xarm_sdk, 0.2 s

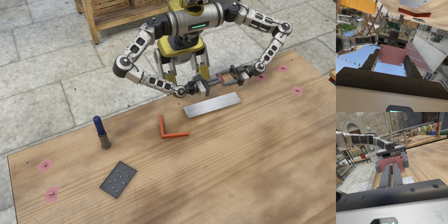R 391 -8 909, -1 100 0, 100 1 0, 7. L 391 13 911, 0 -100 0, 100 0 0, 62. Base. Camera 1164 -569 1876, -56 21 -80, 35 94 0
right.set_servo_cartesian([390.5, -8.4, 909.1, -64.8, -89.9, -24.9])
right.set_gripper_position(50)
left.set_servo_cartesian([390.6, 12.5, 910.6, -3.0, 89.8, -92.8])
left.set_gripper_position(476)
base.move(0.0, 0.0, 0.0)

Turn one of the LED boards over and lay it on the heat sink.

right.set_servo_cartesian([390.9, -8.4, 909.0, -27.0, -90.0, -62.9])
right.set_gripper_position(0)
left.set_servo_cartesian([390.6, 12.5, 910.6, -32.7, 89.8, -122.6])
left.set_gripper_position(615)
